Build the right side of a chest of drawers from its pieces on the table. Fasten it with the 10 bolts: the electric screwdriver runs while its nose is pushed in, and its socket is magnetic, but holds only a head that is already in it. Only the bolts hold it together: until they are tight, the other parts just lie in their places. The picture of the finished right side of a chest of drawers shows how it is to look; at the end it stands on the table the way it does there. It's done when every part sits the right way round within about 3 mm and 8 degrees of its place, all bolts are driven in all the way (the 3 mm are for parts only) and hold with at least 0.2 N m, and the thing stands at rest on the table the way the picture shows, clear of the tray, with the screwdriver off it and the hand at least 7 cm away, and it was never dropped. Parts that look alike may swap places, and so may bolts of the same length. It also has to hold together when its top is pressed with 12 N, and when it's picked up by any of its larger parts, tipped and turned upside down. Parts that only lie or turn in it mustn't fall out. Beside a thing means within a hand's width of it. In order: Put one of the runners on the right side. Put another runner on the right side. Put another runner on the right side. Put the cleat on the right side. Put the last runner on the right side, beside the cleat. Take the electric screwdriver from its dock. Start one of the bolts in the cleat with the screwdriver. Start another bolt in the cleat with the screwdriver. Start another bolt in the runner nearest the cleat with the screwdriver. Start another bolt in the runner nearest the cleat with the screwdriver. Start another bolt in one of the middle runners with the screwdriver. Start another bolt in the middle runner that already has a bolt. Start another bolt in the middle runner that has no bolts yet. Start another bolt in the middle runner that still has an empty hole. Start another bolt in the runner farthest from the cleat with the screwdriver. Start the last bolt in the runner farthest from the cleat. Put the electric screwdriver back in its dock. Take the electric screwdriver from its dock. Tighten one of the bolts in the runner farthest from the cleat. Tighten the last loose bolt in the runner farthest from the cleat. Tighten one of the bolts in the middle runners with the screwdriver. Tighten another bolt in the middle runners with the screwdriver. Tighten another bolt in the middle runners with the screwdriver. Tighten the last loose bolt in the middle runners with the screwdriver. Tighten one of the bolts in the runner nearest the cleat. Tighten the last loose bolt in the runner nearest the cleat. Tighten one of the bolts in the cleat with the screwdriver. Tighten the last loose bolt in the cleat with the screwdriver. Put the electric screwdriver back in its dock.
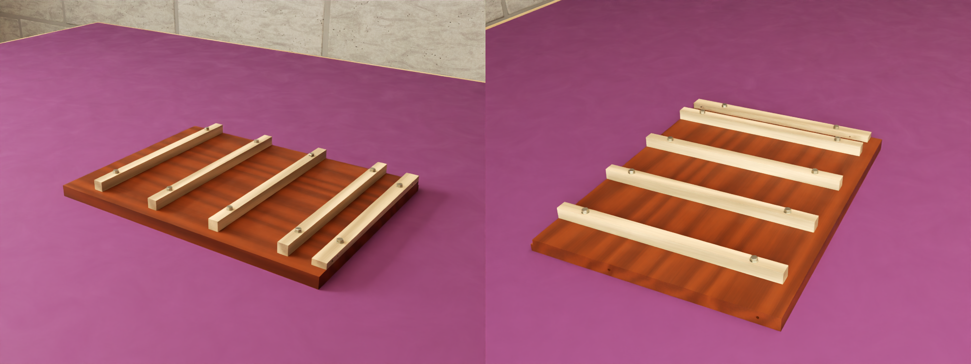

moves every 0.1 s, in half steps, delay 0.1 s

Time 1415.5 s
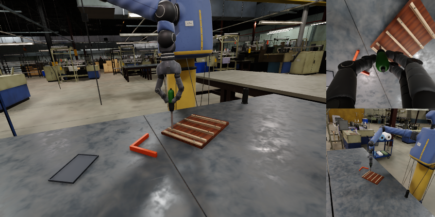C519 R506548428503600501600498494016t500480676i515521678m485514677e428411486

hold
hold
hold
hold
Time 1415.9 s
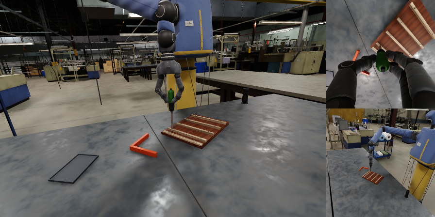C519 R506548428503600501600498494016t500480676i515521678m485514677e428411486

hold
hold
hold
hold
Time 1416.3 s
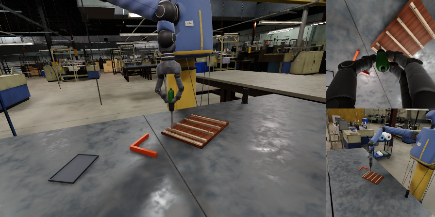C519 R506548428503600501600498494016t500480676i515521678m485514677e428411486

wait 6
R501502504500498500500
R501500504500490500500e506498496
R501498504500484500500
R501498503500488500500
R501500504
